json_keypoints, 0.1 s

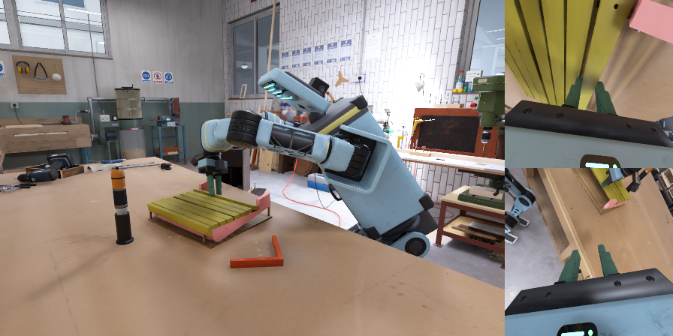R 505 -319 948, 12 78 -61, 69 37 62, 34. L 539 141 833, -15 40 -91, -54 -80 -26, 26. Base. Camera 302 1145 1153, 10 -97 -22, -100 -10 0
{"right": {"points": [490.0, -412.7, 1021.0, 485.6, -329.0, 930.9, 523.5, -308.7, 964.4]}, "left": {"points": [556.8, 93.9, 941.3, 526.9, 123.2, 826.5, 551.6, 159.7, 838.5]}, "base": [0.0, 0.0, 0.000]}

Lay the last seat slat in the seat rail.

{"right": {"points": [489.9, -412.8, 1020.9, 485.6, -329.1, 930.8, 523.4, -308.8, 964.4]}, "left": {"points": [556.5, 93.9, 941.3, 522.8, 117.3, 824.5, 555.7, 165.7, 840.5]}, "base": [-0.1, 0.0, 0.000]}
